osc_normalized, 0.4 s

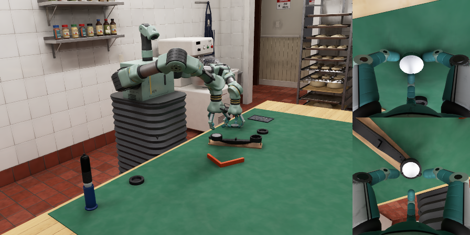R 453 69 103, 0 0 -100, -81 -59 0, 55, tips 0 -36 137, 31 18 136, -31 18 137. L 387 378 3, 0 -1 -100, -36 93 0, 53, tips 0 34 135, 30 -17 135, -30 -18 135. Base. Camera 1351 -1278 671, -63 72 -30, 76 65 -5

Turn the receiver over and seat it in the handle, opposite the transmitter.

[0.000, 0.000, 0.000, 0.000, 0.000, 0.000, 0.22, 0.000, 0.000, 0.000, 0.000, 0.000, 0.000, 0.000, 0.000, 0.000, 0.000, 0.000, 0.000, 0.000, 0.000, 0.000, 0.38, 0.000, -0.007, -0.004, -0.020, 0.011, -0.011, 0.030, 0.023, -0.015, 0.000, 0.000, 0.000]
